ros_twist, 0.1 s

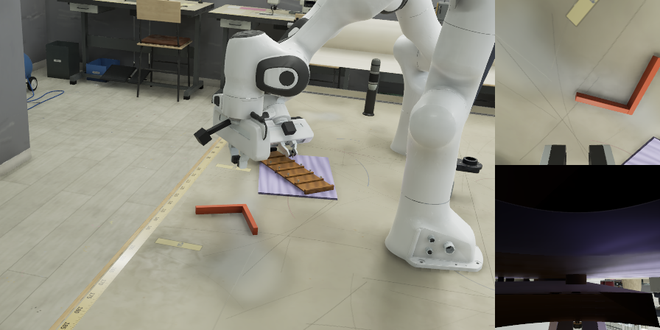R 435 -51 42, -53 58 -62, -73 -68 0, 6. L 481 470 200, 0 0 -100, 68 -74 0, 17. Camera 202 1715 701, 19 -91 -37, -97 -23 7

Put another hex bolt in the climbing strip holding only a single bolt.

right_twist: {linear: {x: 0.000, y: 0.000, z: 0.000}, angular: {x: 0.00, y: 0.00, z: 0.00}}
right_gripper: {position: 0.000}
left_twist: {linear: {x: 0.000, y: 0.000, z: 0.000}, angular: {x: 0.00, y: 0.00, z: 0.00}}
left_gripper: {position: 0.017}
